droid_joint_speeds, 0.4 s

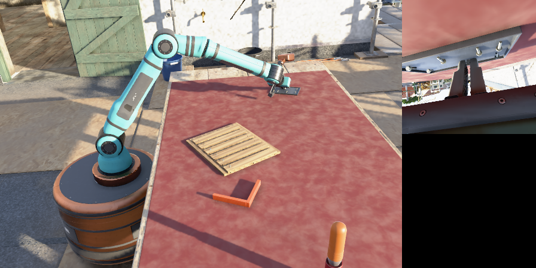R joints -4 31 85 61 50 -94, 1000 219 18, 36 69 -63, -89 46 0, 6. Base. Camera 611 -1668 832, -4 87 -49, 100 0 -8

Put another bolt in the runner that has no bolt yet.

[0.09, -0.20, 0.16, -0.26, 0.09, 0.14, 1.00, 0.000, 0.000, 0.000]
